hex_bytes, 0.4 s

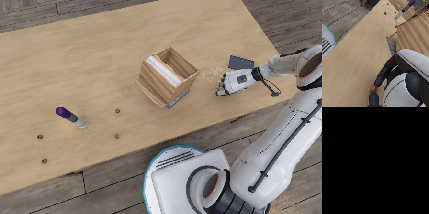R 381 827 394, -6 99 14, -98 -3 -22, 6, tips 25 46 154, 25 85 157, 9 63 95, -14 59 84, -30 58 76. Base. Camera 838, 2 94 35, 100 -3 0

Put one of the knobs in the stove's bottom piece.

8477FE844847D1D813FAB8008008008008008008007FE8118008008007F980180F800800800
